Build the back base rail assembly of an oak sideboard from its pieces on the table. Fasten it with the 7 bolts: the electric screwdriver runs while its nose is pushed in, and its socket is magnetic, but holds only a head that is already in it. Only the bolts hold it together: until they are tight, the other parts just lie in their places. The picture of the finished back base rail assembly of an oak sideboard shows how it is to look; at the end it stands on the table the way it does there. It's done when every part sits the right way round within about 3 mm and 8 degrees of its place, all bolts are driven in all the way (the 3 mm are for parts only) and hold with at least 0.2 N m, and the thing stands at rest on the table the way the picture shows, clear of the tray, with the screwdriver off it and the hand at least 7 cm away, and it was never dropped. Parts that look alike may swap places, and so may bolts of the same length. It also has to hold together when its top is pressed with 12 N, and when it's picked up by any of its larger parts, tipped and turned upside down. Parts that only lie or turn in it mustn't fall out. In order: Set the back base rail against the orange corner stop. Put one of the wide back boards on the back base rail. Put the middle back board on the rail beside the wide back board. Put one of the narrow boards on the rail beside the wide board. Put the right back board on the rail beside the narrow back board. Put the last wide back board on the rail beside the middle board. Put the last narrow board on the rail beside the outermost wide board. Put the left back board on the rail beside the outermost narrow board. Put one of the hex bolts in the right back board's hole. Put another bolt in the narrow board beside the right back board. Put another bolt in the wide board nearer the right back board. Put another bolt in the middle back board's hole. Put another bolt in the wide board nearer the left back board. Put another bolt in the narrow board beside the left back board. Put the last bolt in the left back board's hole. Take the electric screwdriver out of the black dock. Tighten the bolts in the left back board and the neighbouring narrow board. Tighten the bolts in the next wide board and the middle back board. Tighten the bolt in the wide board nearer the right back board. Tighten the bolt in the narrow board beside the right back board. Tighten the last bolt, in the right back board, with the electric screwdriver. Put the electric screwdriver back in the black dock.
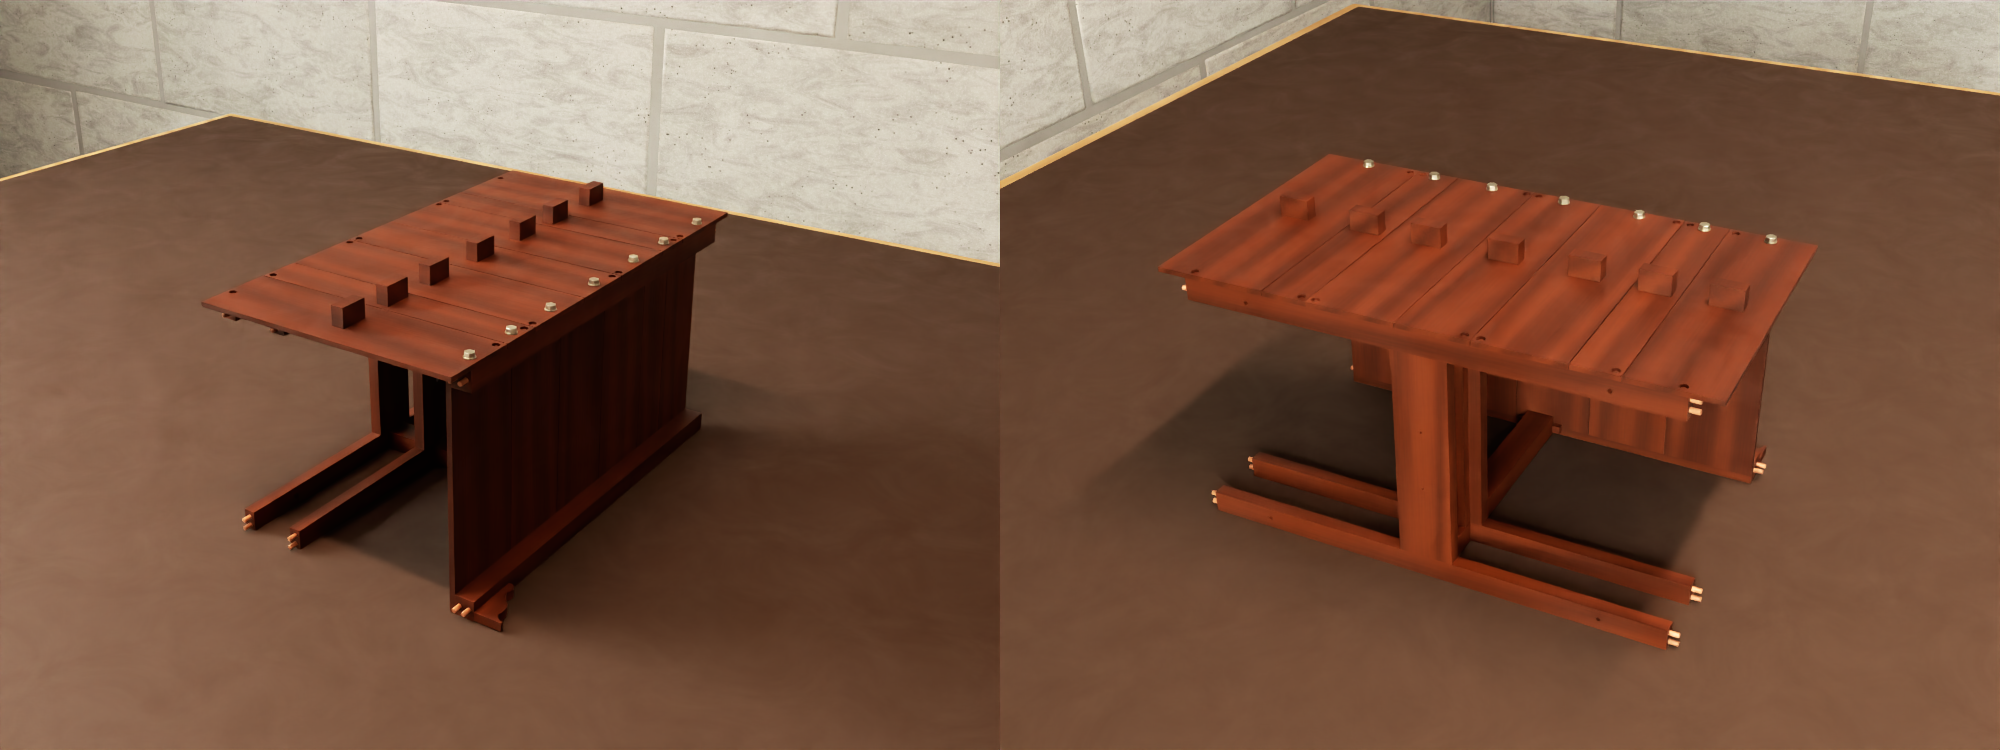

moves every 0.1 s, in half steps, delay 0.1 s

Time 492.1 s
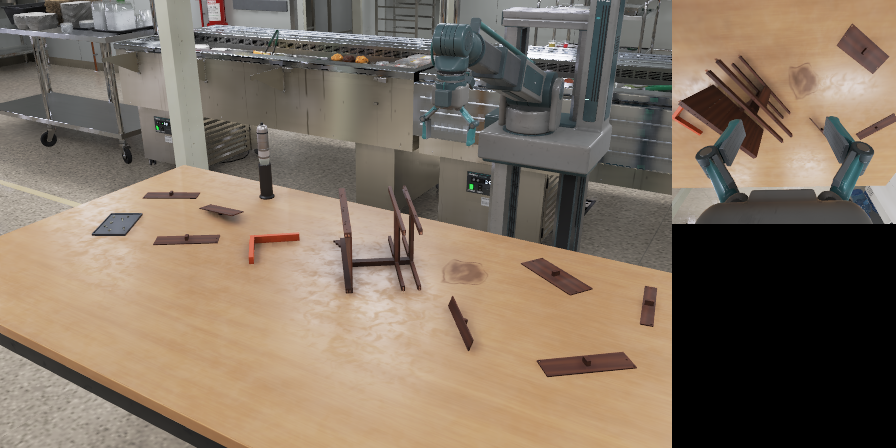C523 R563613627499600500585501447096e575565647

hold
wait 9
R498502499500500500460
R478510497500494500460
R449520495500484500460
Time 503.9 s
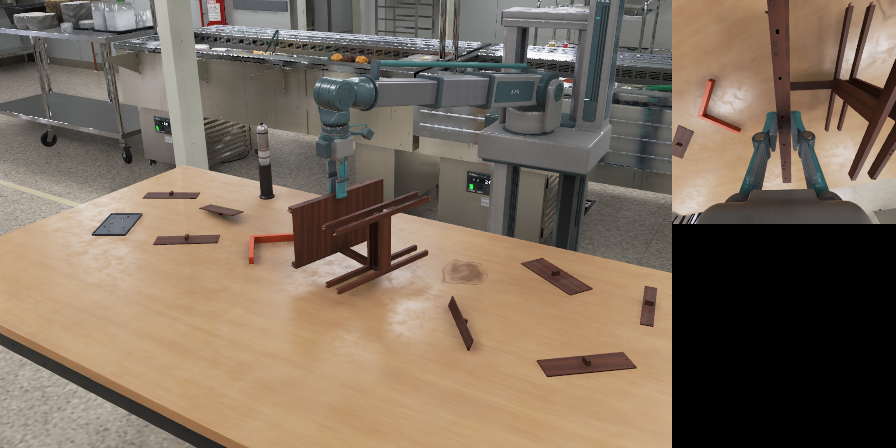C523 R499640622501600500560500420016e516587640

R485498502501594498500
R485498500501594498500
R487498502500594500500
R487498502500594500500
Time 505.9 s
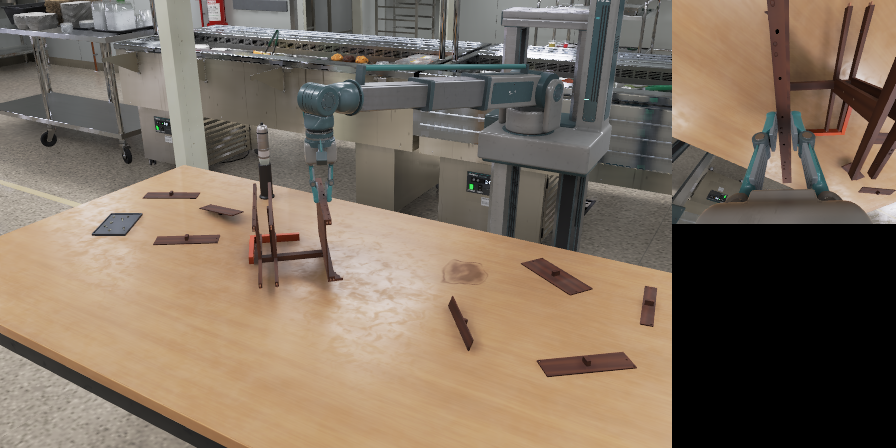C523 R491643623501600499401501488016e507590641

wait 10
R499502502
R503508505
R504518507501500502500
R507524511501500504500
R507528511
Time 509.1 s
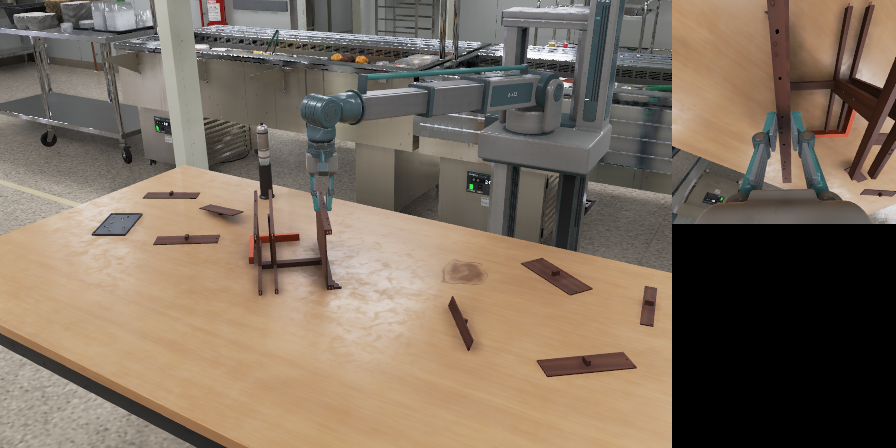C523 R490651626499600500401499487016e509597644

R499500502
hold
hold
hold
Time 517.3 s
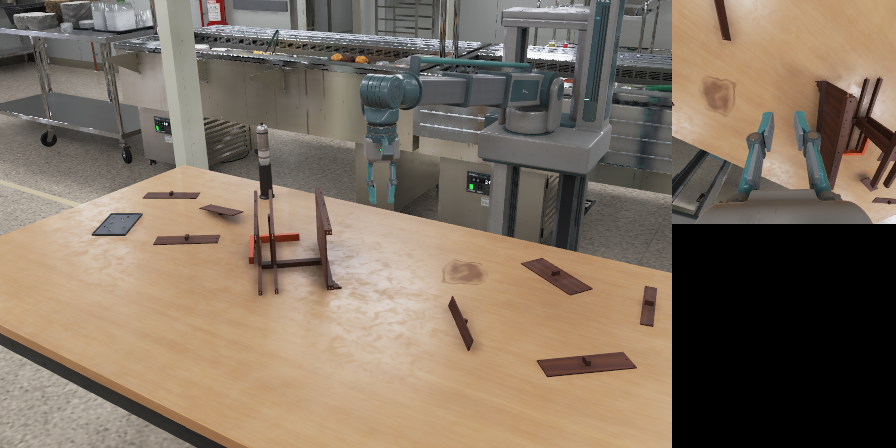C523 R524635597500600494401499487026e538582621

R613532403492500498500
R615538403
R615542403492500498500
R614544405492500498500
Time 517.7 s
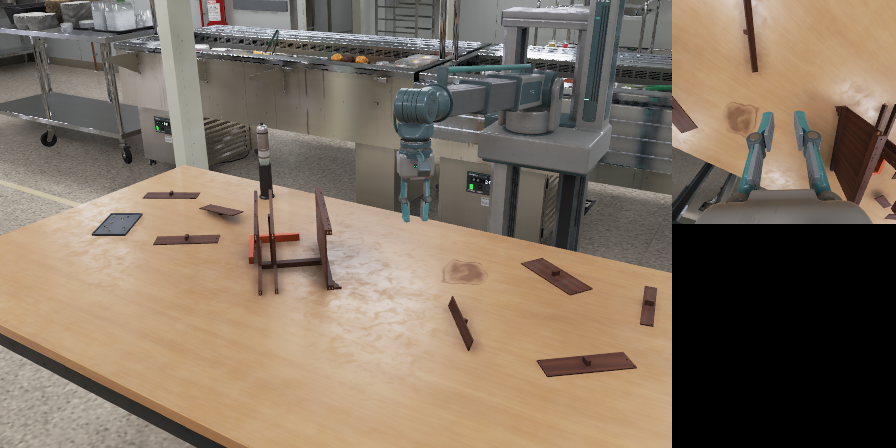C523 R544640580501600491401500488026e553587609

R613544405492500498500
R613542405
R614540405494500498500
R615540403494500498500
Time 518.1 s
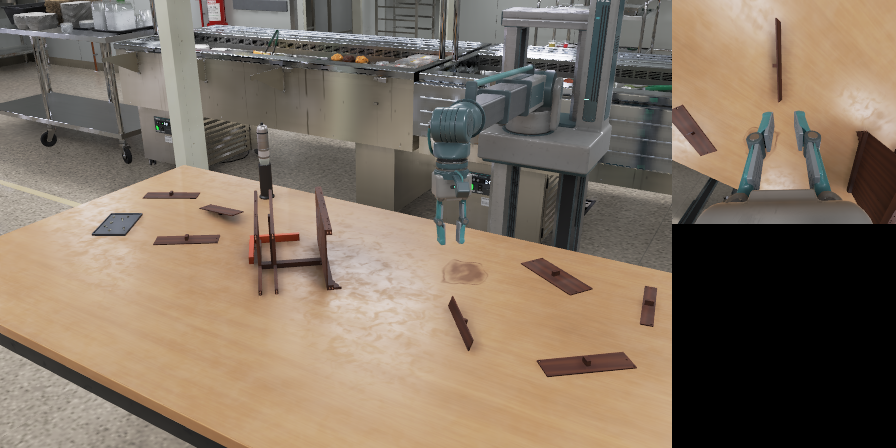C523 R561647566502599487401500487026e568593597

R614542405492500498500
R613544403492498498500
R613542405492500500500
R613542403492500500500
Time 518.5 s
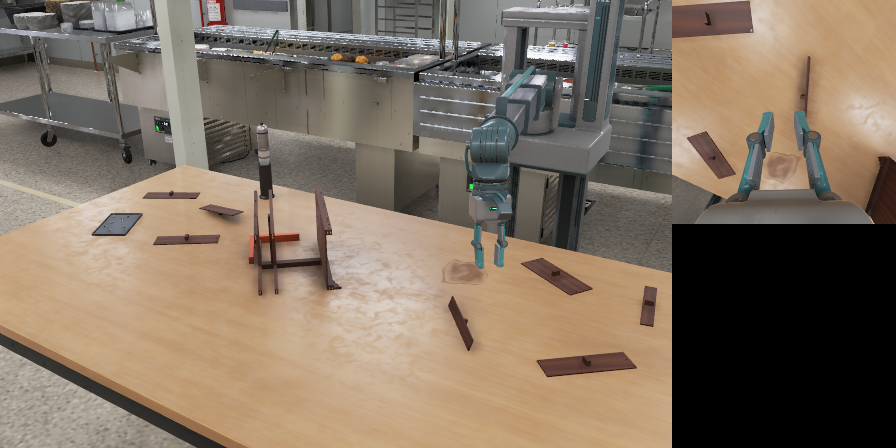C523 R578653551503599484401500487026e583598585

R613540403
R609540403494500498500
R609538403492500498500
R608540405
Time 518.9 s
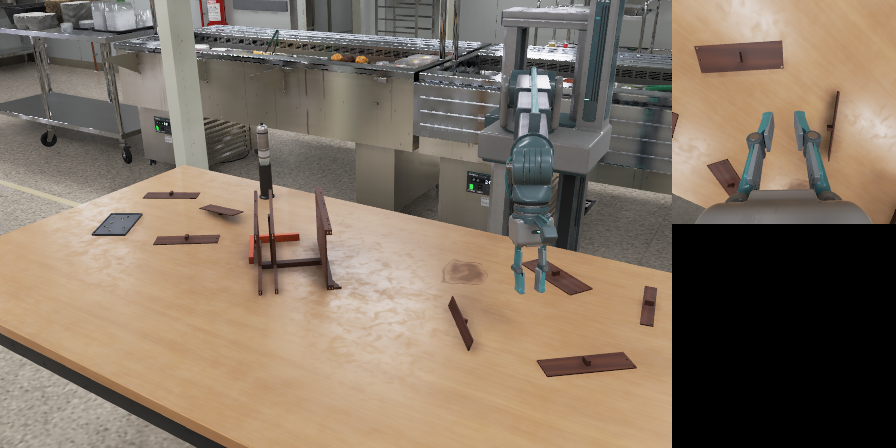C523 R595659536503598481401500487026e598604573

R605548409492500498500
R597556415494498498500
R572558436
R543556463
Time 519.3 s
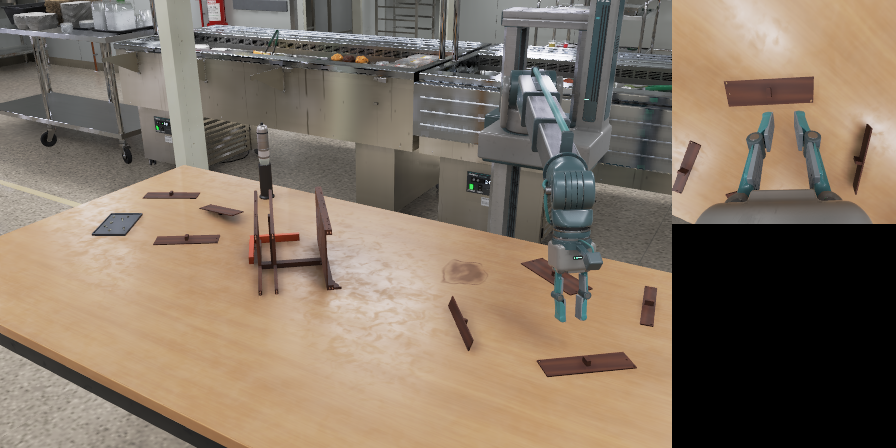C523 R611666522504597478401501487026e612611561

R520542483498500499500
hold
hold
hold
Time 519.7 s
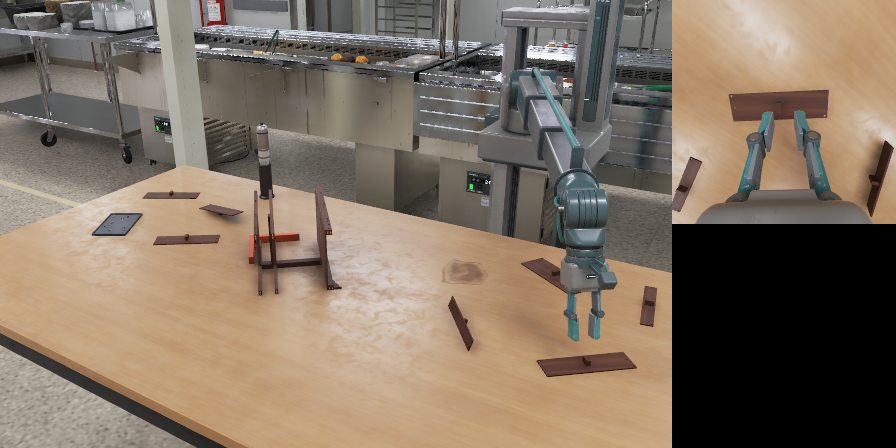C523 R615673519504597477401501487026e616617557

hold
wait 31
R500504500
R504514499
R507528498
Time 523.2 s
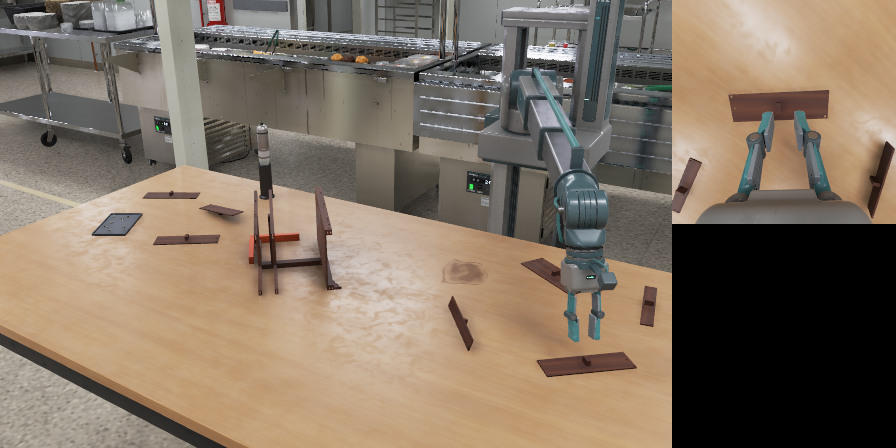C523 R615673519504597477401501487026e616618557

R511540497500498500500
R511546497
R509546498
R505542497
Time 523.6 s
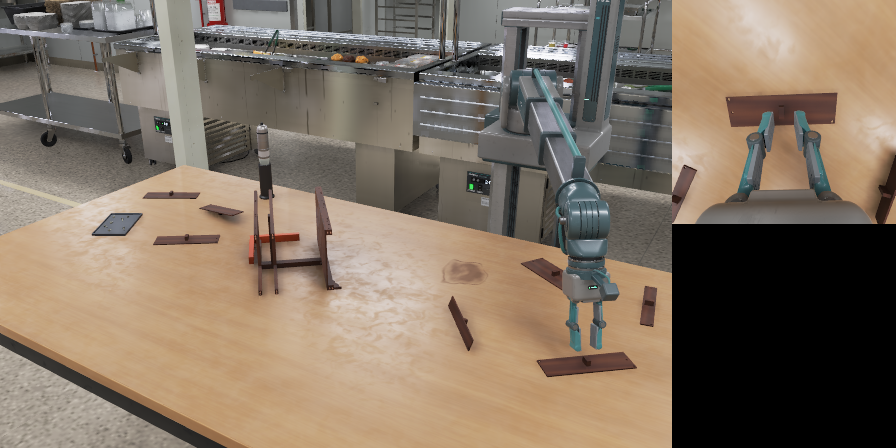C523 R616679519504597477401501486026e617622557

R502534499
R502528499
hold
hold
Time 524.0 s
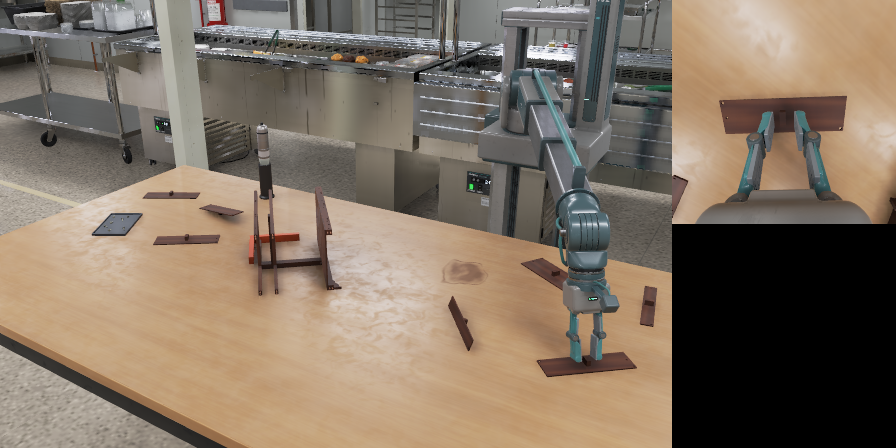C523 R617684518504597477401501486026e618627556

R500504500
hold
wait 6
R500500500500500500474
hold
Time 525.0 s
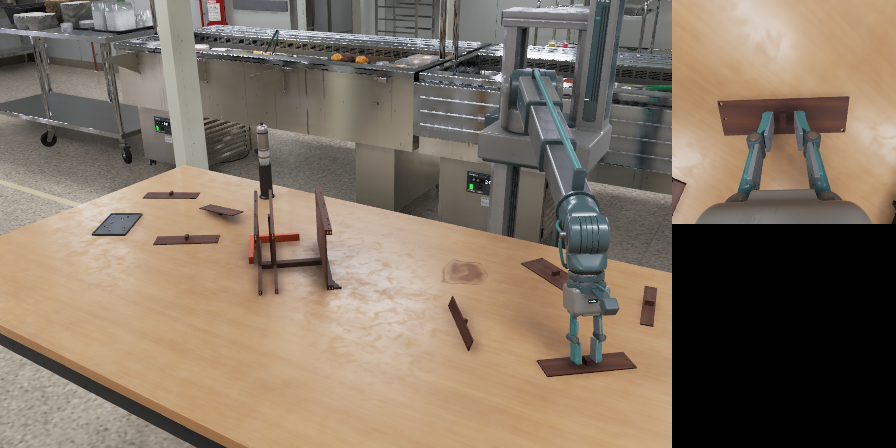C523 R617685518504597477401501486026e618629556

hold
hold
hold
hold
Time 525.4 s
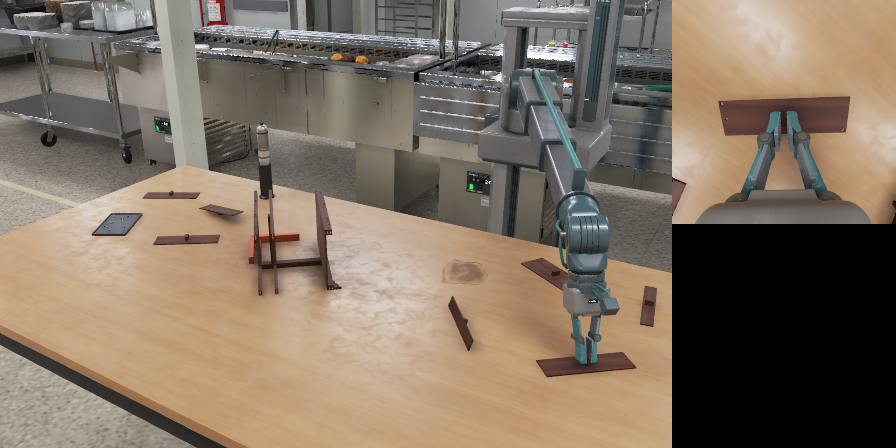C523 R617685518504597477401501486007e618629556

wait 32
R500494500
R498476499
R492454506
R474434517
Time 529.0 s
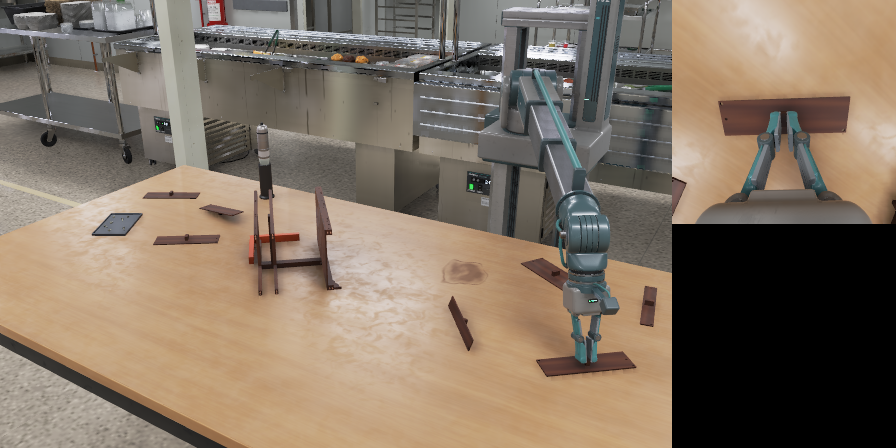C523 R617684518504597477401501486007e618628556

R450424535
R422424550
R404428561
R394432568
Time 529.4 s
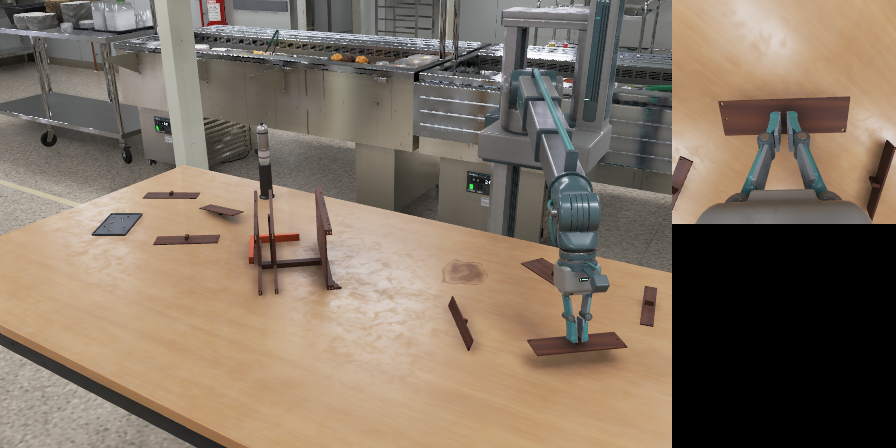C523 R611674522504597476401501486007e613618560

R389432571
R388434573
R388436573
R388438573
